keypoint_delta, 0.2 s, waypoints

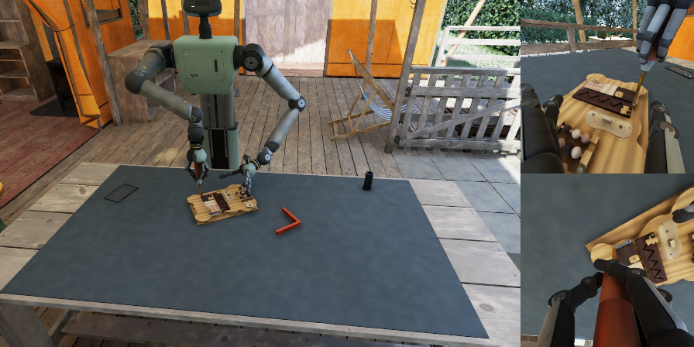R -312 847 1382, -7 99 -10, 100 6 -1, 25, tips 0 -12 142, 23 -9 143, 0 30 147, -23 -2 145. L -145 894 1403, -70 21 -69, -70 0 71, 126, tips 0 76 145, 23 -102 130, 0 -74 147, -23 -102 129. Base. Camera 987, 0 52 86, 100 0 0

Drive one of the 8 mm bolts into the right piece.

R500504500515500500485499500t500522487i500499500m500467489r500497499 L500500500t500500500i500499498 B500500500
